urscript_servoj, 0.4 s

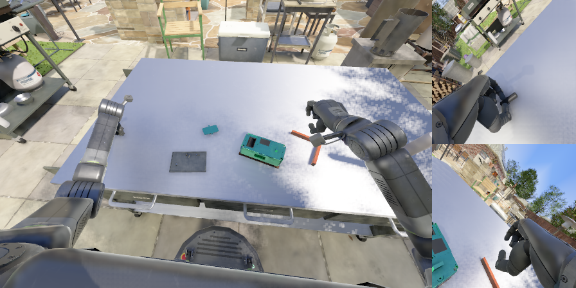R joints 21 48 -13 126 27 -62 25, 511 -267 186, 46 0 -89, 87 21 45, 12, tips 17 27 107, 17 66 108, 6 43 74, -10 40 66, -21 39 59. L joints 34 31 -5 72 -5 -88 67, 524 524 0, 0 0 -100, -25 -97 0, 1, tips 18 -33 107, 19 -56 108, 7 -44 64, -10 -41 57, -22 -41 52. Torso joints 267. Base. Head 6 51. Camera 97 8 587, 58 6 -81, 10 -99 -1
servoj([0.3621, 0.8384, -0.2355, 2.1984, 0.4699, -1.0816, 0.4434]) # right
rq_move(222) # right
set_thumb([0.017, 0.027, 0.107]) # right
set_index([0.017, 0.066, 0.108]) # right
set_middle([0.006, 0.043, 0.074]) # right
set_ring([-0.010, 0.040, 0.066]) # right
set_little([-0.021, 0.039, 0.059]) # right
servoj([0.5858, 0.5351, -0.0860, 1.2493, -0.0867, -1.5323, 1.1774]) # left
rq_move(251) # left
set_thumb([0.018, -0.033, 0.107]) # left
set_index([0.019, -0.056, 0.108]) # left
set_middle([0.007, -0.044, 0.064]) # left
set_ring([-0.010, -0.041, 0.057]) # left
set_little([-0.022, -0.041, 0.052]) # left
set_torso([0.267])
set_base([0.000, 0.000, 0.0000])
set_head([0.1024, 0.8892])

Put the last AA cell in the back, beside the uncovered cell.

set_index([0.018, 0.066, 0.108]) # right
set_middle([0.007, 0.044, 0.074]) # right
set_ring([-0.010, 0.041, 0.066]) # right
servoj([0.6151, 0.5520, -0.0761, 1.3069, -0.0760, -1.6108, 1.1408]) # left
rq_move(255) # left
set_thumb([0.018, -0.043, 0.101]) # left
set_index([0.020, -0.045, 0.102]) # left
set_middle([0.007, -0.045, 0.063]) # left
set_ring([-0.011, -0.043, 0.055]) # left
set_little([-0.022, -0.042, 0.051]) # left
set_base([0.000, 0.000, 0.0001])
set_head([0.1003, 0.8894])
